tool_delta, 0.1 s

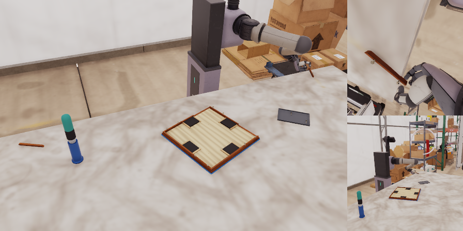R 835 908 1645, 98 2 -21, 0 100 9, 11, tips 14 23 91, 15 56 91, 5 37 62, -9 34 55. Base. Camera 914, 0 61 79, 100 0 0

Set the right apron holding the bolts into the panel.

R500500486t500500500i500500500m500500500r500500500
